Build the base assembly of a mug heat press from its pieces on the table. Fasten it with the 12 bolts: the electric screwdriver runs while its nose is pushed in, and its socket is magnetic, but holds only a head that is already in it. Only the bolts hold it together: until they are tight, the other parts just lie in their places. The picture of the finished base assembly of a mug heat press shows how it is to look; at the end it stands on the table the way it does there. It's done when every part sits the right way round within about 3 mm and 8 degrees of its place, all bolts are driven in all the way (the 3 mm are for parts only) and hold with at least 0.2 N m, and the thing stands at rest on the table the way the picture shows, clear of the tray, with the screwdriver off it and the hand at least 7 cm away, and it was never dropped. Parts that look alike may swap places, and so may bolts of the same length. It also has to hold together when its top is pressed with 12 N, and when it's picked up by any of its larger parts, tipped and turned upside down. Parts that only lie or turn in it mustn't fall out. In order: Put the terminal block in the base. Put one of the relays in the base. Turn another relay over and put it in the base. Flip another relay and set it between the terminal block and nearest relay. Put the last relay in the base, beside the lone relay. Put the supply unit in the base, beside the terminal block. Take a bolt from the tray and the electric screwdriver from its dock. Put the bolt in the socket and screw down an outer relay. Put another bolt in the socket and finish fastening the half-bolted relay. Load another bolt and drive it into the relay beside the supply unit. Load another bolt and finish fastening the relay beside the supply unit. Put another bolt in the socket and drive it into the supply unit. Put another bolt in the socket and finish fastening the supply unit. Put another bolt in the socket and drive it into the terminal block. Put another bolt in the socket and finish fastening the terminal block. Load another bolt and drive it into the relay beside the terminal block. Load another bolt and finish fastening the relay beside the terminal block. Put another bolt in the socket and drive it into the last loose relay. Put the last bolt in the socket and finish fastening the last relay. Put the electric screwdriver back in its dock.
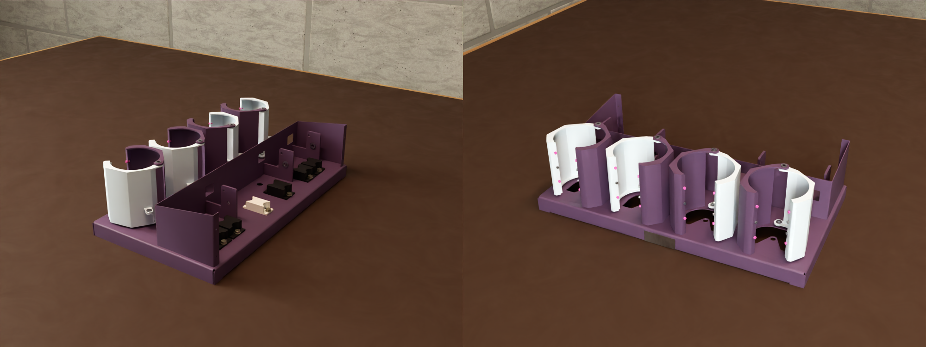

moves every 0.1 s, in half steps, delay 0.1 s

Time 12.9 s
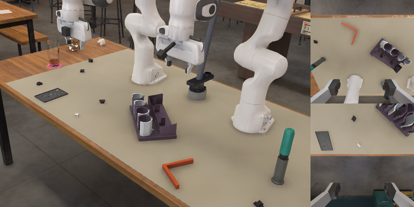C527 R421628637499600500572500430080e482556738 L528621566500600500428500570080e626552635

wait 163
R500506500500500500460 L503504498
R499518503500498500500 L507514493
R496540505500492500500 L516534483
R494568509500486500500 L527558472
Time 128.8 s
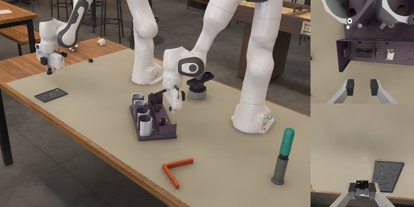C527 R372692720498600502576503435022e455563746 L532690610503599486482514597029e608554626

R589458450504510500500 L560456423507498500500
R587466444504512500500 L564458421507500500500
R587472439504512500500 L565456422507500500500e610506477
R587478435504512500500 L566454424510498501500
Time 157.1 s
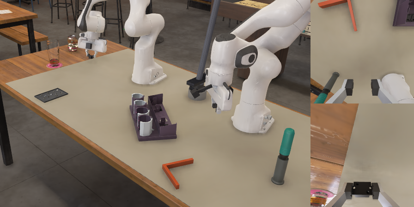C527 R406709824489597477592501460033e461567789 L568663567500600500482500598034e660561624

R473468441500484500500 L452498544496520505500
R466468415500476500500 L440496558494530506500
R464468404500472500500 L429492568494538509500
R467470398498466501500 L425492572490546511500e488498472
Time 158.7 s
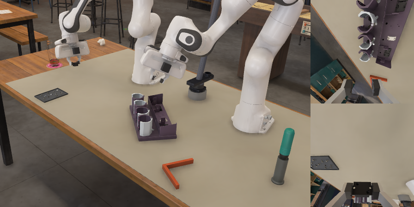C527 R396692742521592466572509569033e466557761 L509658622463590476591541511034e626553620

R516486393473450491500 L423494569468550501500
R526484394469452488500 L422496567469544500500
R539484396467454485500 L420494568471540499500
R549484401467458485500 L421496563477532500500
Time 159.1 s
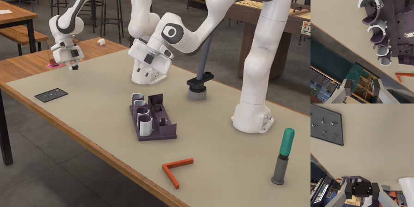C527 R401689719541582461544520588033e461560761 L492656636454584471588537470034e612553628

R557484406466462483500 L425504553481526500500
R564484413467468481500 L434522534487516501500
R571484421469474479500 L447540509
R575484423472478477500e473516505 L463542490
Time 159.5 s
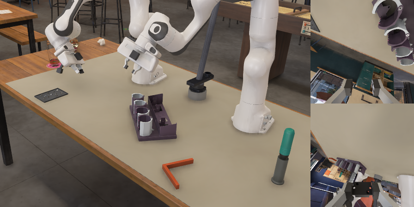C527 R416685697563565457521539590033e454563759 L477660646450581468582532452034e594558638

R577484419475484475500 L475532487501500502500
R577482419481488474500 L486518492
R576480422485492472500 L494508494
R575480423488494472500
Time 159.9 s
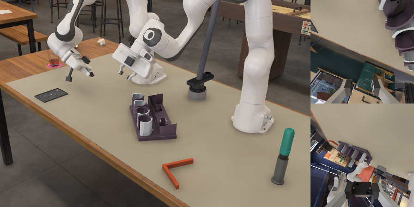C527 R430682683577548457519547586033e449566759 L473665645450581469582532452034e589560639

R576482422488494472500
R578484424489494474500
R578486424490494476500
R576484425492496479500
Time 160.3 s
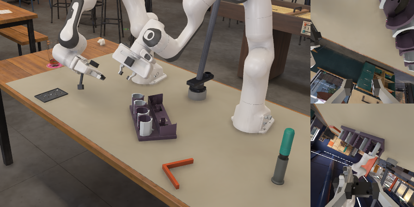C527 R447678667586529458524549584033e442571757 L473665644450581469581532452034e589560639

R576482422493496481500
R573484424495498484500
R570486431494498487500
R555488445496500490500
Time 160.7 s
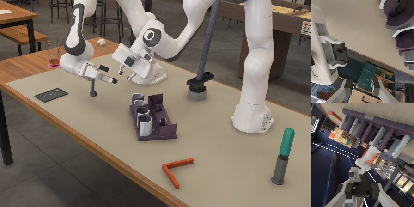C527 R465675649591515461527550582033e435579749 L473665644450581469581532452034e589560639

R539492460499500494500
R520496478
R506498491
R499500498
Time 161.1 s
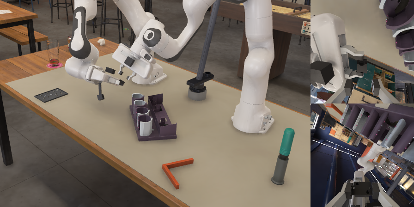C527 R471673643591512461528550582033e433581746 L473665644450581469581532452034e589560639

hold
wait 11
L498504501
L494512499
L491520496e482510513
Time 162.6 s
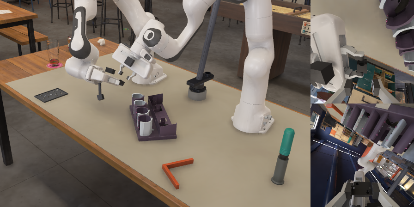C527 R470673643591512461528550582033e433581746 L473665644450581469581532452034e589560639

L489520493
L488516496
L491510496
L494508499
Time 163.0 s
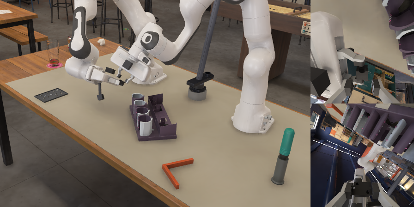C527 R470673643591512461528550582033e433581746 L471669643450581469582532452034e585562641

hold
hold
L500500500500500500480
hold
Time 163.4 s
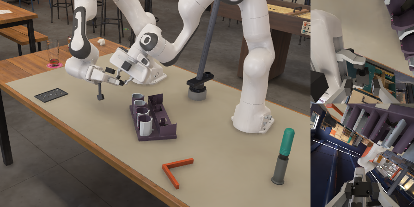C527 R470673643591512461528550582033e433581746 L470670643450581469581532452034e584563642

hold
hold
L500500500
hold
L500500500500500500492
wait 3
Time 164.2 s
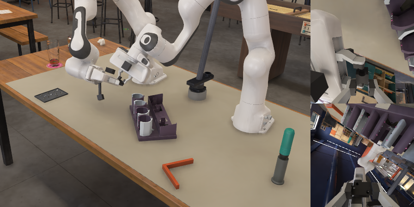C527 R470673643591512461528550582033e433581746 L470670643450581469582532452020e584563642

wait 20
R500500500500500500516
hold
hold
hold
hold
hold
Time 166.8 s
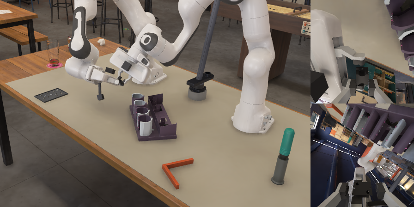C527 R470673643591512461528550582049e433581746 L470670643450581469582532452020e584563642

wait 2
R498500501
R487500506501500502500
R470498512505500504500 L503496501501500502500
R445494522510502508500 L508488505504496502500
R426496532517502513460 L518478510510486501500
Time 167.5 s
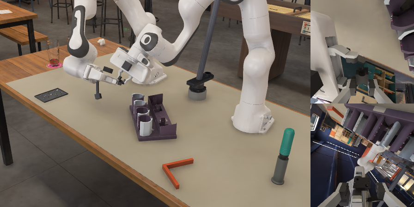C527 R466673645591515461528549583049e434580747 L471670643449580469581533452020e584563642

R414504539525504518500 L534474514523470500500
R410516544531504523500 L550482509534456502500
R409526547535506526500 L559506501539444502500
R409532547537510529500 L561528495539438499500
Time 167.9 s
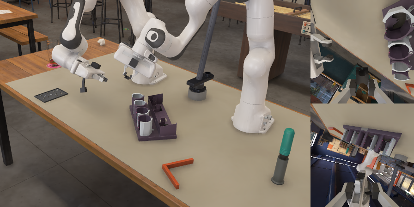C527 R448675654586535463525536590025e441573749 L479665645455585473589541481020e592559639

R412534547541512531500 L558538495540436496500
R412532547541514536500 L553536495538434497500
R410534549542518538500 L552536496536434497500
R410536549541520540500 L550534497532432494500
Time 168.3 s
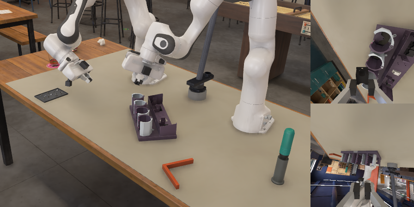C527 R429682664571563469528515595008e447568748 L491673644468593480585538537020e596557637

R410538549540522541500 L549532496531432493500
R412536547537524541500 L549532496528432492500
R413534549535524542500 L551534495525430491500
R411532550532524541500 L553534495523430488500
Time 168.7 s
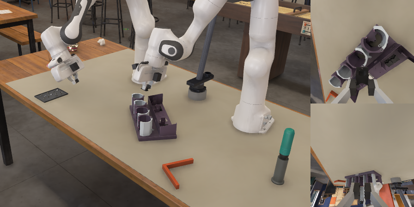C527 R409689675546586480543498590008e451565746 L501680643480597488555521581020e597557636

R407528548527524540500 L558534495520430487504
R406528546524524539500 L560536494519430486500
R408530545520522537500 L567546494516432483500
R412532545517518532500 L567554494511440484500
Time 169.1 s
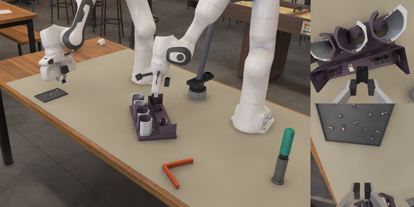C527 R390695685518598492559496580008e451566744 L513687642493600497506504600020e598556636

R420530542513514525500 L552560496505462490500
R433526537510512520500 L531558497502482496500e461516524
R451520528506508513500 L513548499
R470514516503504508500 L502532499
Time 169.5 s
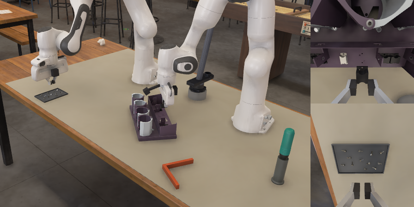C527 R374700694502600499568499573008e446570742 L523699641500600501481499598020e593558638

R485506507 L500516500
L500504500
R500502500
hold
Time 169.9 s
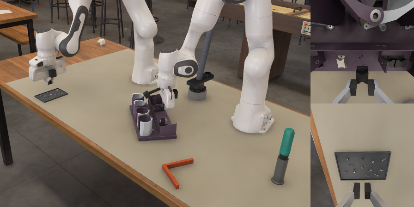C527 R371701695500600500569500573008e444572741 L523702641500600500481500598020e589560640

hold
hold
L500500500
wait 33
R500500500500500500503
R498500501500506500500 L497506499506500499500
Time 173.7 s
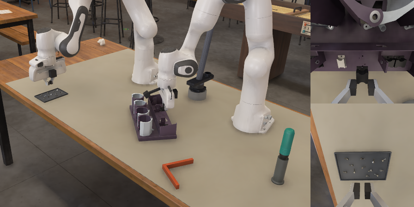C527 R371701695500600500569500573008e444572741 L523702641500600500482500598020e589560640

R499502503500518500500 L493514500515500498500
R500504507500538500500 L492522498517500497500
R501506509500556500500 L492524498515500498500
R499506510500570500500 L496522500
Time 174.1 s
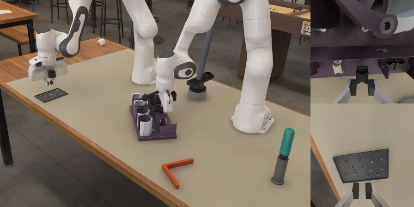C527 R371702696500600500582500558011e444572741 L522706641502600510482491598020e586562639

R499506506500578500500 L498520501
R497506507501580502500 L498514501
R500506507503580501500
R501506506502580499500
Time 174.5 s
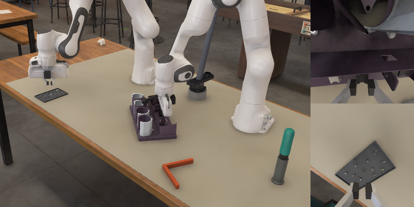C527 R371703698499600500600501503011e445572737 L521709641502599512482489598020e581564639

R501506506500580500500
R500506504500580500500
R500504504500580500500
R499504506500580500500
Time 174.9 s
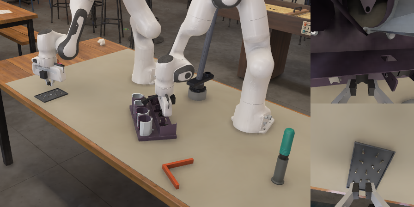C527 R371705699500600499580500439011e447572733 L521709641502599512482489598020e581564639

R500504507500580500500
R499506506502580499500
R499504506503578501500
R500504504501578502500
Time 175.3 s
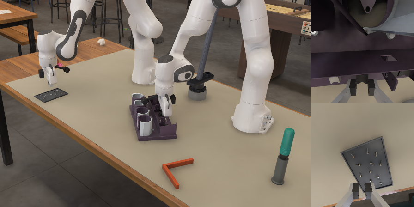C527 R371706700500600500538500407011e448573730 L521709641502599512482489598020e581564639

R500504504500580500500
R501506506500580500500
R500506507500580500500
R500504507500580500500
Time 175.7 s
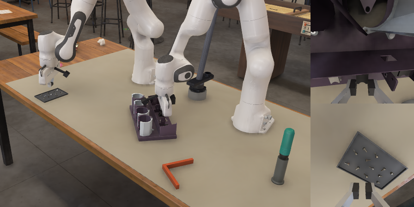C527 R371706701499600499479499402011e449574726 L521709641502599512482489598020e581564639

R500506507502580499500
R499508510502574499500
R500512514500566500500
R498516520500544500500
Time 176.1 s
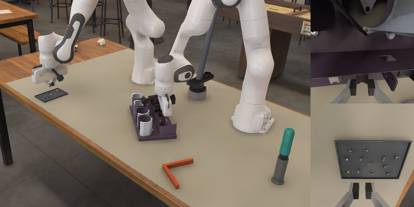C527 R371708703500600500429500430011e451575722 L521709641502599512482489598020e581564639

R499522522
R499516517
R501508509
hold
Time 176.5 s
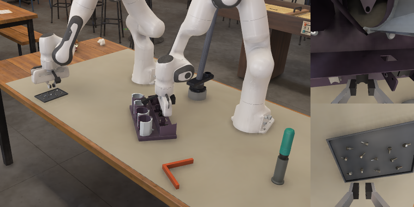C527 R371711707500600500420499440011e449577721 L521709641502599512482489598020e581564639

hold
hold
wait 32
R501502497500498500500
R505508492500490500500 L500504500
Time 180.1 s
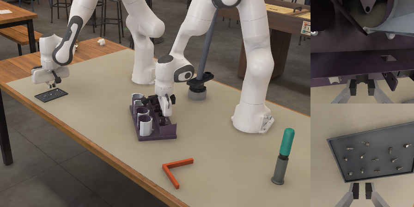C527 R371712707500600500420499439011e449577721 L521709641502599512482489598020e581564639

R507512489500482500500 L499506498
R508514490500486500500 L499508498
R504514495500494500500 L500508500
R503510498500498500500
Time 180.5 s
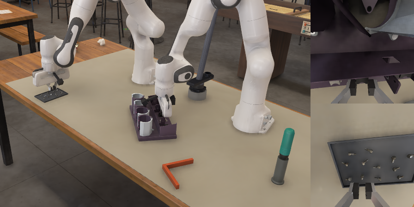C527 R372714705500600500426500433011e448578720 L521710641502599512481489598020e580565639

R502506499
R500504500
R500506500
R500506500
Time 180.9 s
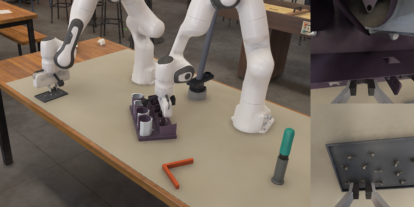C527 R373716705500600500427500432011e447579720 L521710641502599512482489598020e580565639

hold
hold
R500500500500500500495
hold
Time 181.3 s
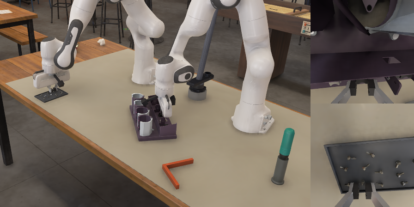C527 R373716705500600500427500432011e447579720 L521710641502599512481489598020e580565639

hold
hold
hold
R500500500500500500497
hold
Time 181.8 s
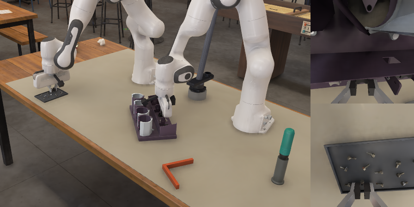C527 R373716705500600500427500432006e447579720 L521710641502599512481489598020e580565639

R500494500
R502484499
R501486494
R504498491
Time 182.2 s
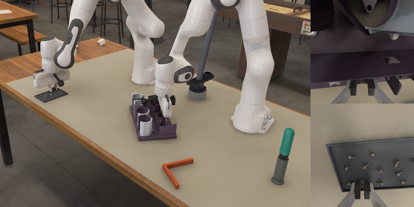C527 R373714705499600500426499432006e448578720 L521710641502599512481489598020e580565639

R504508491
R501508494
R500508500
R500508500
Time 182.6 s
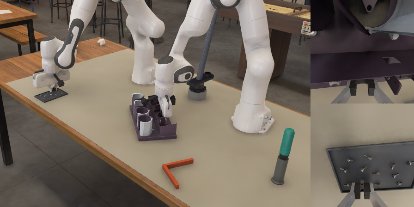C527 R373715703500600500427500432006e448579719 L521710641502599512481489598020e580565639

hold
R500502500500500500505
hold
hold
